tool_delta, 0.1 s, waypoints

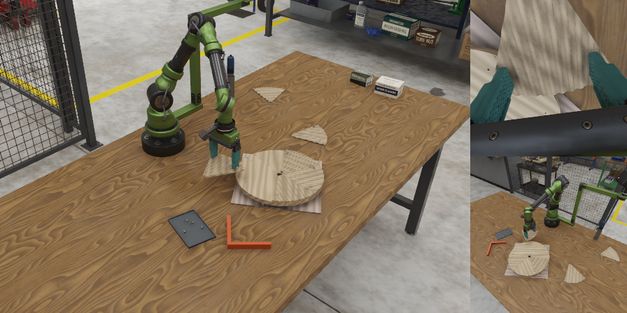R -21 989 1417, 0 100 0, -76 0 65, 88. Camera 1079, 1 57 82, 100 -2 0

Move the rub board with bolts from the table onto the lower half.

R482495500500500490505
